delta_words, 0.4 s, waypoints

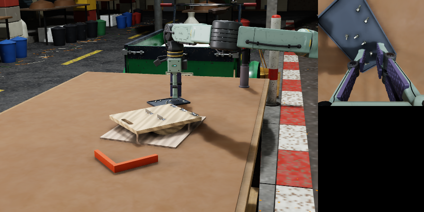R 58 447 1714, 0 100 0, 12 0 99, 22. Base. Camera 483, -1 28 96, 100 2 0

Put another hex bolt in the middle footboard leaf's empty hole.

R down 5 near 1 ccw 4 close 10 B500500500
